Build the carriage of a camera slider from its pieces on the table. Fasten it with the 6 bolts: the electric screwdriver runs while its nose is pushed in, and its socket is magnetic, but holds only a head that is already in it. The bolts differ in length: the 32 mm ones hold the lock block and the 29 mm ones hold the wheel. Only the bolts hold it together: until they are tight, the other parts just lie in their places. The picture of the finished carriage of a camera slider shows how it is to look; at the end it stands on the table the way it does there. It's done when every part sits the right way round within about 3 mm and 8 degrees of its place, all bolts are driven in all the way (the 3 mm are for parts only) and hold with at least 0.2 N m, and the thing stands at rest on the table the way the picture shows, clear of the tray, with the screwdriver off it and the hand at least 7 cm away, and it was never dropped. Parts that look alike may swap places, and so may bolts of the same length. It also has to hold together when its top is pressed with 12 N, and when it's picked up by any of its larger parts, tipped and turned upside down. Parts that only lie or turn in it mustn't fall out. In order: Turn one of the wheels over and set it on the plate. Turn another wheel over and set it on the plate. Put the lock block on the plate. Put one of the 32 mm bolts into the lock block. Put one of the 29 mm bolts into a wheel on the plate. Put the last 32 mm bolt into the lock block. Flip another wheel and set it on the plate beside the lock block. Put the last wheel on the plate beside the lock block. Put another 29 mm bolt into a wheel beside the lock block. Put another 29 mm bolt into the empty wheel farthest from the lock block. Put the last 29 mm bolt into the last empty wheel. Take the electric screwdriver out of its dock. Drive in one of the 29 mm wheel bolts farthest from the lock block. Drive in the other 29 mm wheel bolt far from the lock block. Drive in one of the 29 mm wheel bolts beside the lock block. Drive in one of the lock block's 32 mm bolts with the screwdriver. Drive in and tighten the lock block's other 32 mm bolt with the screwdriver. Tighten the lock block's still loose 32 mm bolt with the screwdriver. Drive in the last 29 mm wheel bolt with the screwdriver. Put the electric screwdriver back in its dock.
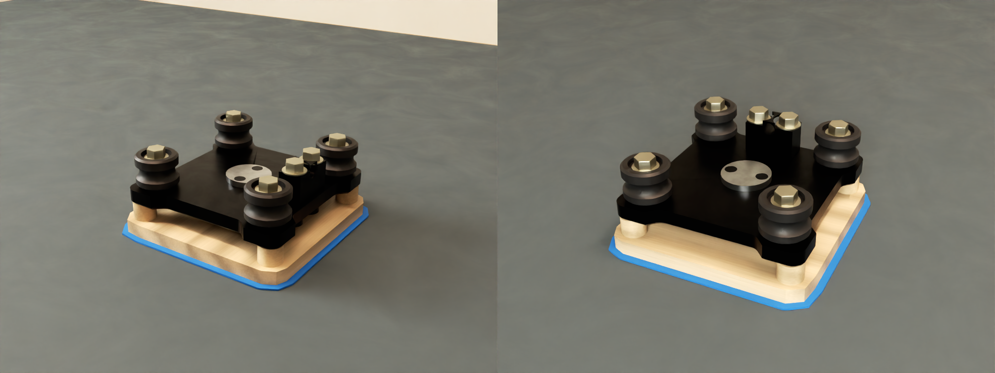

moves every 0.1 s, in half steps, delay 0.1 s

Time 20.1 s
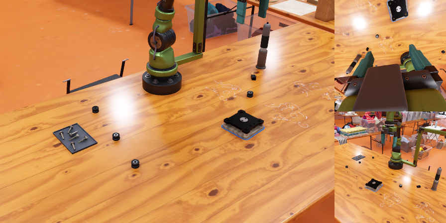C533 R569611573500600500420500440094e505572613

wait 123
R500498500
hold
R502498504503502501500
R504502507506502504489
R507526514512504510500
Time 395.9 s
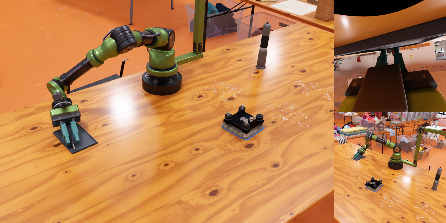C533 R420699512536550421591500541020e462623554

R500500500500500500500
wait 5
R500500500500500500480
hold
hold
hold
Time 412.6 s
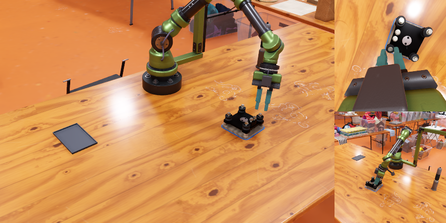C533 R582684546488593466404498528020e546593618

R501486511498496501500e482484496
R506476524498492501508e471474501
R509470549496484502500e457464508
R513466570494476501514e445458515
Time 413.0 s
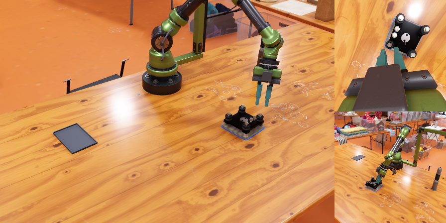C533 R583680552490593464402498521028e540587619

R516468584494470501500e438458516
R515472591494468501508e441464512
R515476596494468501500e446470508
R513480596493468499507e451476505
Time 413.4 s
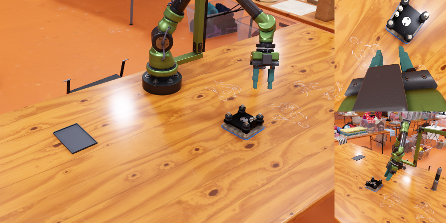C533 R587673572500591458400498497043e527579621

R513484596495468498500e456480502
R512486597495468498507e464486500
R509488597493470499500e470488499
R508490599495468498507
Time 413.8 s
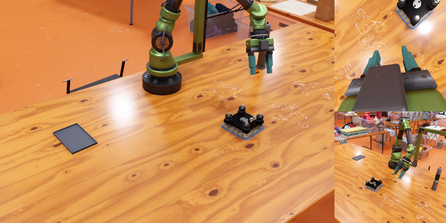C533 R589670594512588454404499473057e518576622

R505492601495468498500e480494501
R503494602495468498507
R501496598494468496500e490498503
R498498602495466496504
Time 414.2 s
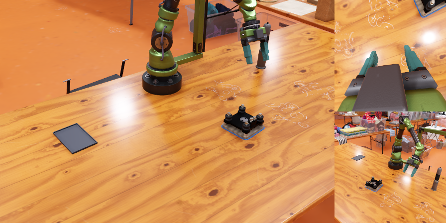C533 R590668616525585454413499450071e515574623

R495502599495468496500e499500507
R495504595495470496500
R496504558497480499500e510502497
R499502521500492500500e511504483
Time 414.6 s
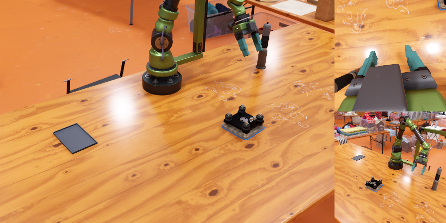C533 R589669635537583458426499433075e516575624

Re511504478
Re511504478
R499500498e514506475
Re515506472
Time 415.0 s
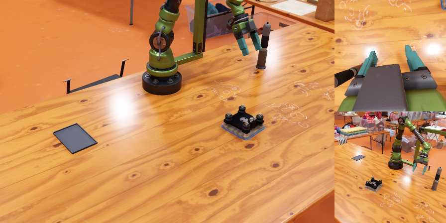C533 R589669635537583458426499433075e519576619

Re517508471
Re520510469
R501500502e522512468
R497504533499490498500e524512485
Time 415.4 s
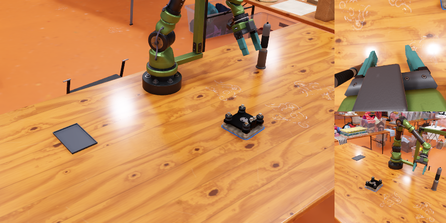C533 R589669635537583458426499433075e523578612

R492508576495476496500
R486512599495466494500
R483514603495464496500
R484518600497464495500
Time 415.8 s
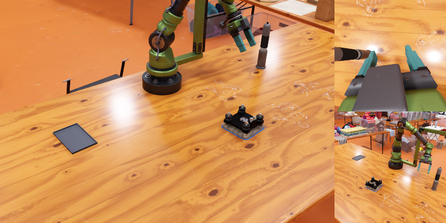C533 R586671654548580465443499418075e529580618

R485520598498466492500e541522533
R487524588499468494500
R494524575497472495500e541528528
R506518551498480496500
